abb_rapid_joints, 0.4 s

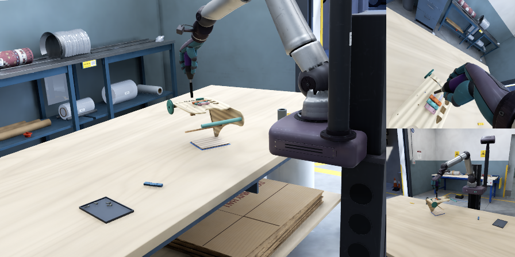R joints 9 31 -11 80 8 32 -5, 660 -158 301, 0 -1 -100, 96 -29 0, 26, tips 14 25 124, 21 66 125, 4 66 125, -12 61 122, -28 62 109. Torso joints 675. Base. Camera -511 1321 622, 60 -75 -28, -79 -60 -6
MoveAbsJ [8.6,30.7,-10.8,80.3,8.2,32.2,-4.7], vmax, fine, tool0;
g_MoveTo 25.9;
Set_thumb [14.4,25.3,124.1];
Set_index [20.8,66.2,125.4];
Set_middle [4.2,66.2,125.0];
Set_ring [-12.5,60.8,121.9];
Set_little [-27.5,62.4,109.3];
Set_torso [674.7];
Set_base [0.0,0.0,0.0];

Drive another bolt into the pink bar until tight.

MoveAbsJ [8.3,38.7,-12.6,67.8,9.9,36.5,-4.7], vmax, fine, tool0;
g_MoveTo 11.1;
Set_thumb [18.4,59.3,111.1];
Set_index [19.9,45.1,118.2];
Set_middle [4.8,54.9,120.7];
Set_ring [-12.5,60.8,122.0];
Set_little [-27.5,62.3,109.3];
